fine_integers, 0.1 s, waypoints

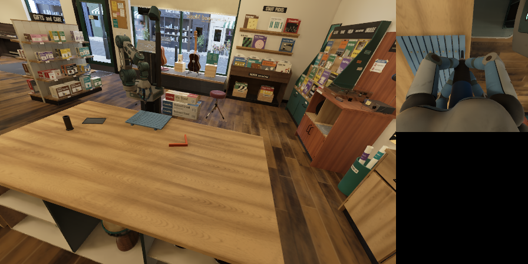R 315 210 159, 0 -1 -100, -72 70 -1, 25, tips 0 -23 155, 23 0 155, 0 22 156, -21 0 156. Base. Camera 1580 959 695, -84 -16 -51, -24 96 10
31499,20982,15882,12241,-28901,152,2528,0,-2269,15547,2291,0,15503,0,2158,15596,-2110,0,15581,0,0,0

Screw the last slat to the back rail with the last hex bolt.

31506,20947,15782,12171,-28762,130,1050,-100,-769,14750,-322,-100,13915,-500,-238,14197,675,-100,13891,4,0,0
